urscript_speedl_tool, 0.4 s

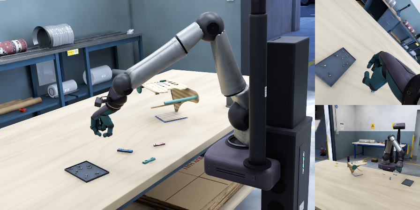R -235 521 1386, 1 100 0, -81 1 59, 3, tips 17 34 107, 18 60 108, 7 44 74, -10 40 66, -21 39 59. Base. Camera 622, -2 28 96, 100 6 0

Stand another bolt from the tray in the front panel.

speedl(in_tool([0.192, -0.048, 0.093, 0.01, 0.01, -0.26]), a=5)
rq_move(247)
set_thumb([0.000, 0.000, 0.000])
set_index([0.000, 0.000, 0.000])
set_middle([0.000, 0.000, 0.000])
set_ring([0.000, 0.000, 0.000])
set_little([0.000, 0.000, 0.000])
set_base([0.000, 0.000, 0.000])
